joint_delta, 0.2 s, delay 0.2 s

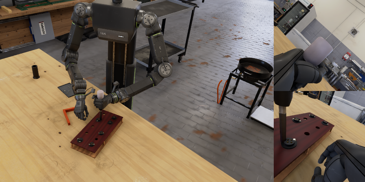R joints 14 17 -41 86 11 -45 50, 496 -35 786, 0 37 -93, 100 0 0, 2, tips 14 29 90, 15 50 91, 5 37 62, -8 34 56, -18 33 50. L joints 23 31 -63 87 -116 -27 -121, 514 3 952, 26 -96 5, -96 -26 -13, 0, tips 29 -53 87, 17 -30 59, 5 -29 59, -8 -26 55, -18 -25 53. Torso joints 817. Base. Camera 1541 431 1787, -81 -14 -57, -22 97 8

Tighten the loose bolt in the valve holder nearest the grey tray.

R500500500499500500500501t500500500i500500500m500500499r500500500l501500500 L504496490485492489514500t498497498i502491488m500492490r499491489l500492484 B500500500
